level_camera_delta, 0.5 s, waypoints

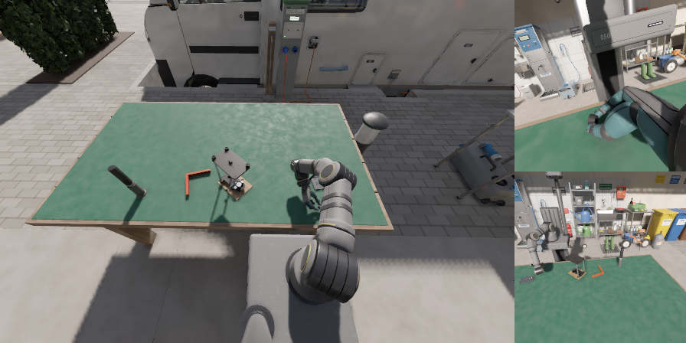R 288 762 332, 72 53 -44, -52 0 -85, 7, tips 13 25 104, 13 52 105, 5 37 60. Base. Head 1 55. Camera 793, 0 82 57, 100 0 0

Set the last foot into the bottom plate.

R379433521535520550496t501503499i500498500m500500501 B500500500
